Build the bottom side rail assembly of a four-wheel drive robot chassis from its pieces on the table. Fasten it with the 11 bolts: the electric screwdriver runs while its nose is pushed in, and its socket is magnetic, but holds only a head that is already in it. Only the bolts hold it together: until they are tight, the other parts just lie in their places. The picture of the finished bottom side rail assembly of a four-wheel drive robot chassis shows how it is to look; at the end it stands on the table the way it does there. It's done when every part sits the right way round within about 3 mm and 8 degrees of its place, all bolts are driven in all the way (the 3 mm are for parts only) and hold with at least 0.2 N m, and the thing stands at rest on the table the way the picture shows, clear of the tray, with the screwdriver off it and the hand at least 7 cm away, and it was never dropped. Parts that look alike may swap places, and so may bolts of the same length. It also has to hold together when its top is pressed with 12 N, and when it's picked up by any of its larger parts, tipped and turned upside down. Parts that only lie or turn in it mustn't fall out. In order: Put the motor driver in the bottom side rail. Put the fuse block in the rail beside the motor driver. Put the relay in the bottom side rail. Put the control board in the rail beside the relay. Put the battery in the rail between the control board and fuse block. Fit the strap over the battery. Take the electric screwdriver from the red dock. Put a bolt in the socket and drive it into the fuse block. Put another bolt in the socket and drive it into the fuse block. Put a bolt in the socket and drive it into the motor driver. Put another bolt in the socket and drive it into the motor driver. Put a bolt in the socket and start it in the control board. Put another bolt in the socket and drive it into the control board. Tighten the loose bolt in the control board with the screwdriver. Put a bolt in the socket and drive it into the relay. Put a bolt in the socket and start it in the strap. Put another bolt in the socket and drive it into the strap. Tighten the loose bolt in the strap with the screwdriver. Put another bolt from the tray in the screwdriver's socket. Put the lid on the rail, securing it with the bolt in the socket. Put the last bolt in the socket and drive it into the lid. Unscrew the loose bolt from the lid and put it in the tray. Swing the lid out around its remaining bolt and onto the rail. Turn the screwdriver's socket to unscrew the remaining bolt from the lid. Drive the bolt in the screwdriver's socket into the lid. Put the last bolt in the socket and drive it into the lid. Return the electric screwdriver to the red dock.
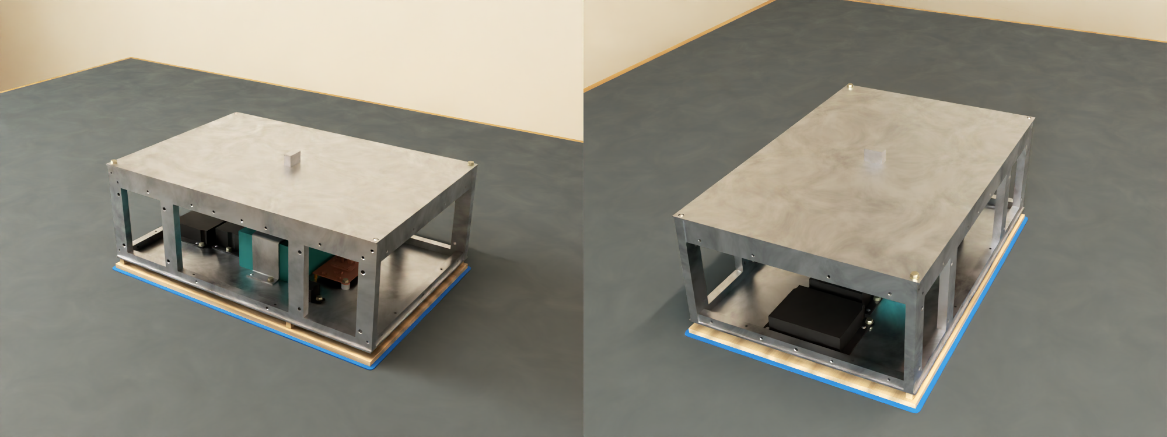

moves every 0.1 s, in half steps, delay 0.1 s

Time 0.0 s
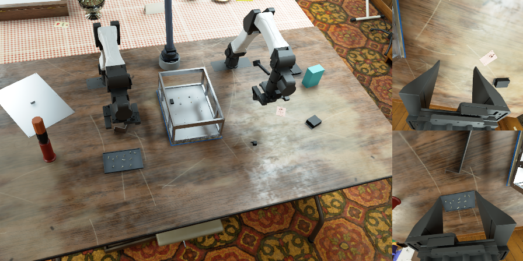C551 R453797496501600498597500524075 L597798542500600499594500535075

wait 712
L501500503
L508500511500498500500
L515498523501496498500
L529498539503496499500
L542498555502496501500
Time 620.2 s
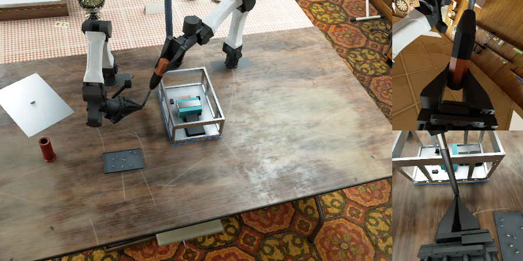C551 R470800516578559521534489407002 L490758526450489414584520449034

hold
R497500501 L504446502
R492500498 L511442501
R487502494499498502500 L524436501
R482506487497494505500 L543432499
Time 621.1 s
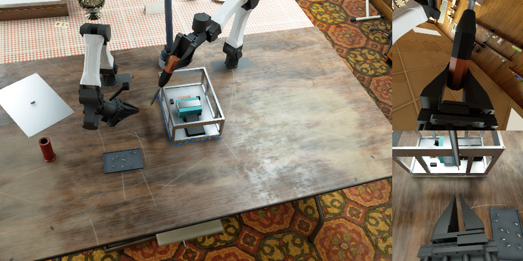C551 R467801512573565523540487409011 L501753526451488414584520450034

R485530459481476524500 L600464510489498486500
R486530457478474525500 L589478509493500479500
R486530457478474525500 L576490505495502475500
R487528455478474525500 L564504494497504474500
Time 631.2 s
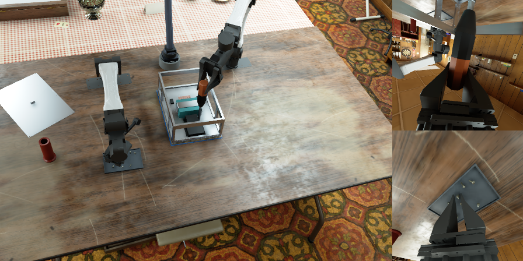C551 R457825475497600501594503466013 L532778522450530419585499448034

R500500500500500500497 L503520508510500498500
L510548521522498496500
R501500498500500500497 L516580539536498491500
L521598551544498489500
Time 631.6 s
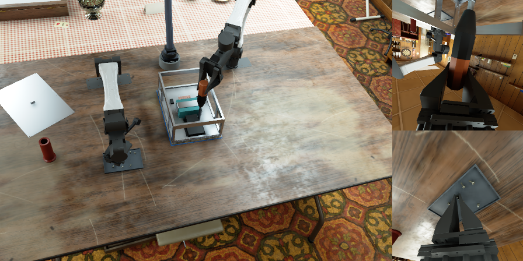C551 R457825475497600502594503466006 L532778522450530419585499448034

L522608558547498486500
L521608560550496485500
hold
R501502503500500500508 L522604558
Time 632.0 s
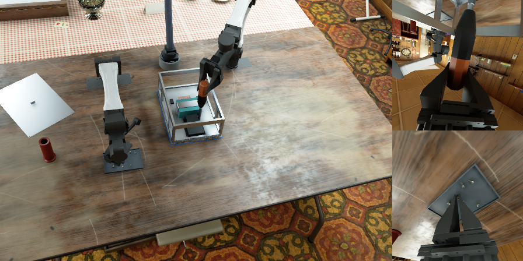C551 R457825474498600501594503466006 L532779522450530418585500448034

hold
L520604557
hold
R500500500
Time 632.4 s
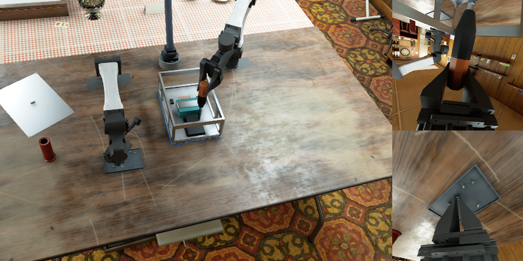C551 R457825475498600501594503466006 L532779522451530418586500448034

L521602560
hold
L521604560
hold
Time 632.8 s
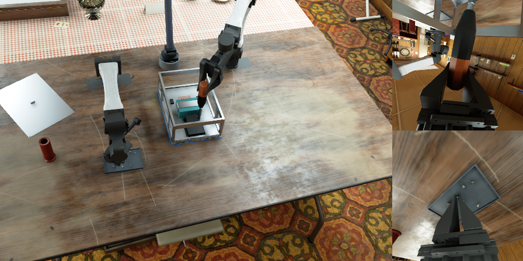C551 R457825475498600501594503466006 L532779522451530418586500449034

hold
hold
hold
hold
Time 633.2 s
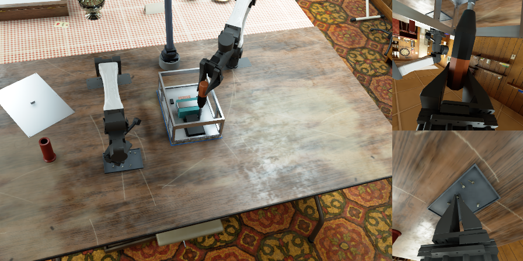C551 R457825475498600501594503466006 L532779522451530418586500449034

hold
hold
L521604560
hold
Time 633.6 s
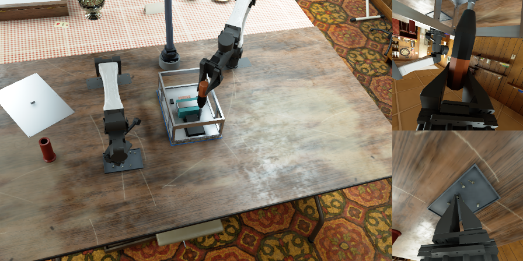C551 R457825475498600501594503466006 L532779522451530418586500449034

L521604560
hold
hold
L522604558
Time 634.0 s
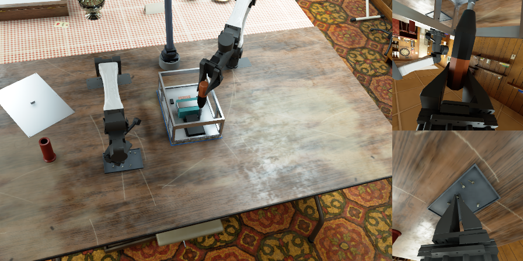C551 R457825475498600501594503466006 L532779522451530418586500449034

hold
hold
hold
hold
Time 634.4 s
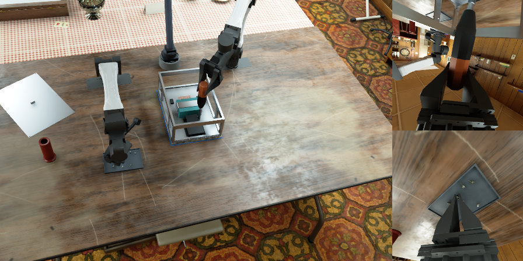C551 R457825475498600501594503466006 L532780522451530418586500449034

hold
hold
hold
hold
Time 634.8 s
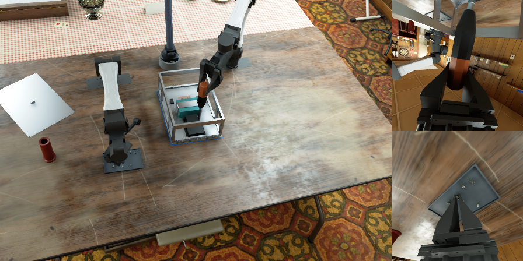C551 R457825475498600501594503466006 L532780522452530418586500449034

hold
hold
hold
hold
hold
hold
L520604562
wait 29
L519596556546500485500
R500496500 L513572540535500488500
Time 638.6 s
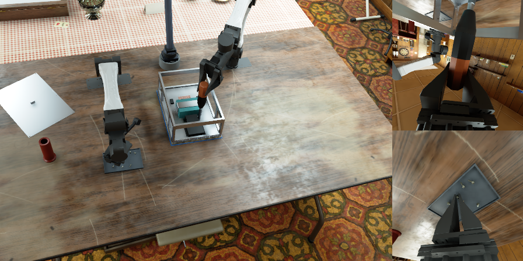C551 R457825475498600501594503466006 L532780522452530418586500449034

R500492500 L509544522521502493500
R502488501 L504518509511502496500
R502490501500502500500 L500500500503502499500
R505494503500508500500 L497490496497502501500
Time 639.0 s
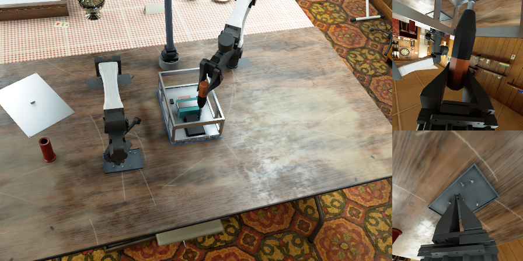C551 R457823474498600501594503466006 L532779522451530418586500449034

R514498503500516500500 L496488498
R520504505498522499500 L498508508504500500500
R522508505498524499500 L502534519515500496500
R516510504500518500500 L507562530527500491500
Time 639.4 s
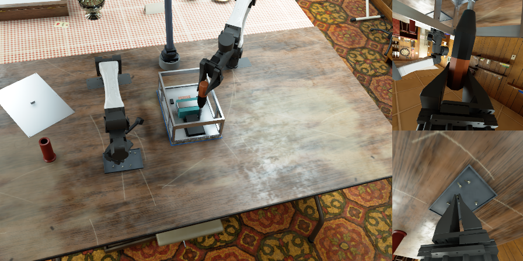C551 R459823475498600501592503460006 L532779522451530418586500448034

R506508501 L512588542538500488500
R502506501 L518606554547498486500
L524616564553498484500
L524612564553498484500
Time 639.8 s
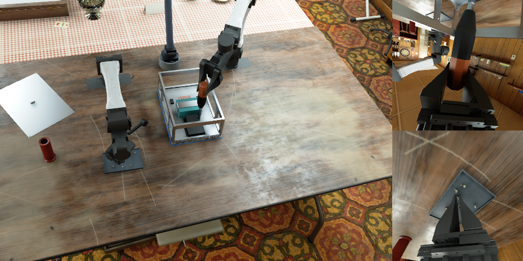C551 R461825476498600502587503452006 L532780522451530418586500449034

R502500501
hold
hold
hold
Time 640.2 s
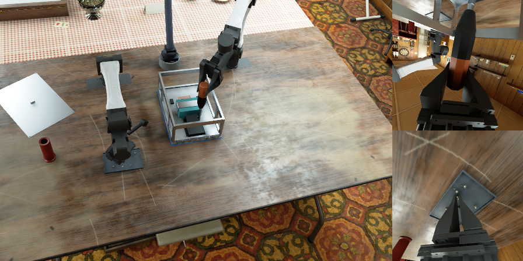C551 R461825476498600502587503451006 L532780522451530418586500449034

hold
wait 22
R501500498498500499515
R501500498498500499506 L518590554543500486500
L513558536530500490500
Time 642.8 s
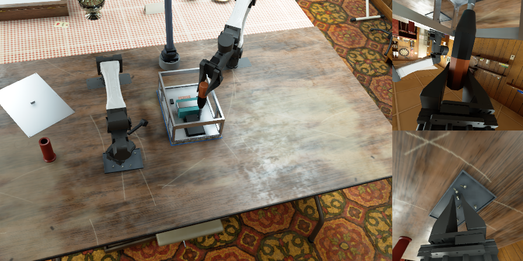C551 R461825476498600501587502451021 L532780522451530418586500449034

L507530521516500495500
L500508509505502498500
R500496500500500500500 L498490499500502500500
R500492500 L494472490492502503500
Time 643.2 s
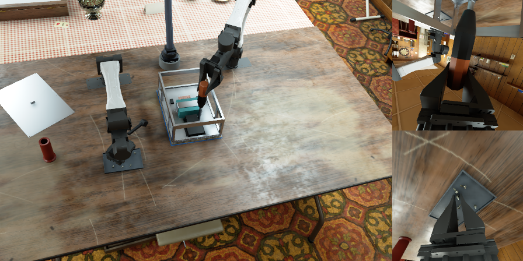C551 R461825476498600501587502451012 L532779522451530418586500449034

R502488501 L495466488488502505500
R502486501 L494466490487502504500
R500486500
R501486498
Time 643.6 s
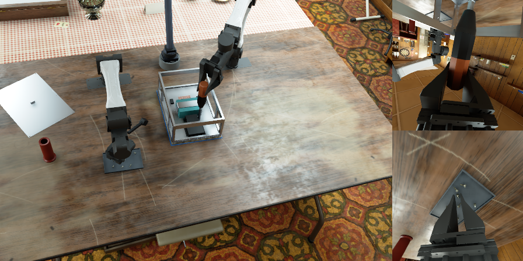C551 R461823476498600502587503451012 L532779522451531418586500449034

R500488496503500499500
R497492492
R496496491504500497500
R494498490504500497500
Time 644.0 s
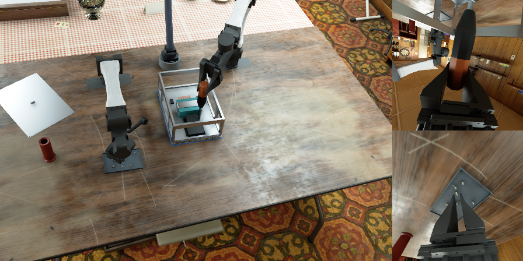C551 R461821475498600502588503452012 L532779522451531418586500449034

R495500493
hold
hold
hold
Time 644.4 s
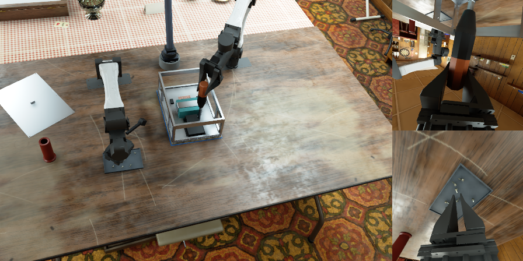C551 R460821474499600503588502452012 L532779522451531418586500449034

hold
hold
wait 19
R499506502503502499500
R497510501
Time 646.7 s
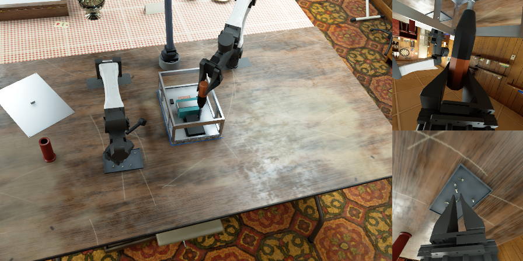C551 R460821474499600504587502452012 L532779522451531418586500449034

R498512499503504499500
R498514499
R500516500500504500500
R500518500
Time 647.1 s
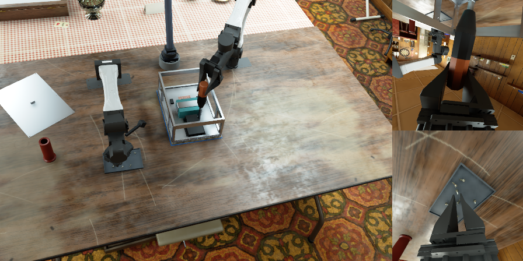C551 R460823473499600505587503450012 L532779522451531418586500449034

hold
hold
hold
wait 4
R500502500500500500497
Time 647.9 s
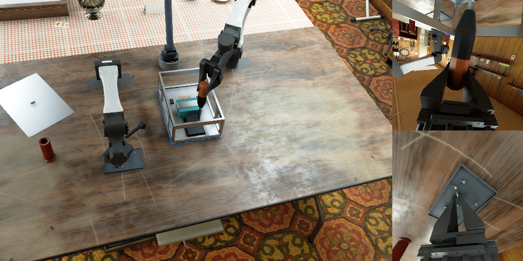C551 R460825474500600505586503449012 L532779522451531418586500449034

R500502500500500500508
R500500500500500500497
R500500500500500500497
R498500499500500500497
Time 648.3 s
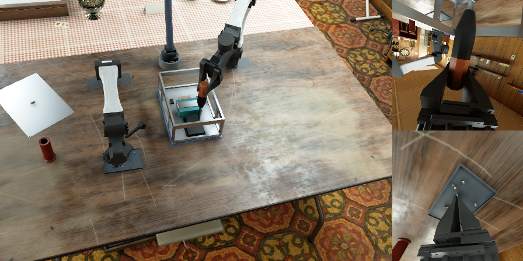C551 R460825473500600505586503449002 L532779522451531418586500449034

hold
hold
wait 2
R500502500500500500508
hold
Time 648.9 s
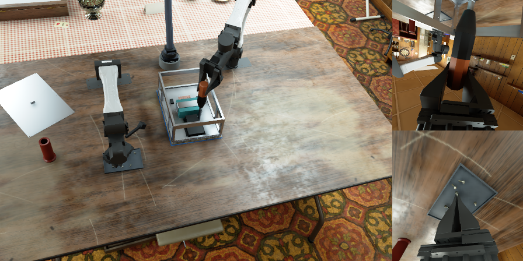C551 R460825473500600505586502449001 L532779522451531418586500449034

hold
hold
hold
hold
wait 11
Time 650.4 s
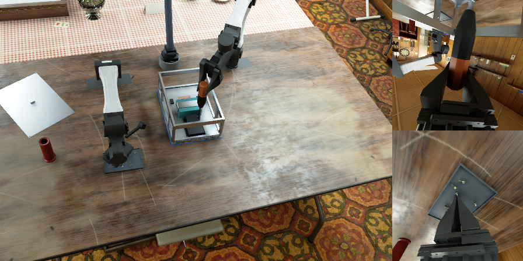C551 R460825473500600505586502449002 L532779522451531418586500449034

hold
hold
hold
hold
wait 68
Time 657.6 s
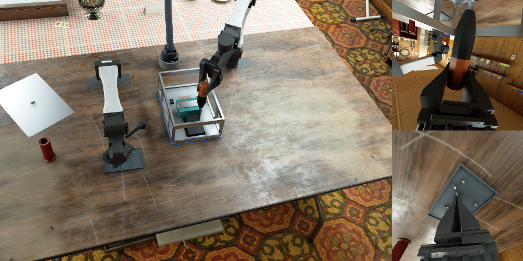C551 R460825473500600505586502449002 L532779522451531418586500449034

hold
R500498500 L494462490
R501492503501502498500 L495454493
R504486509503504495500 L494442495485502504500
R509482518505508489500 L492430498484502505500
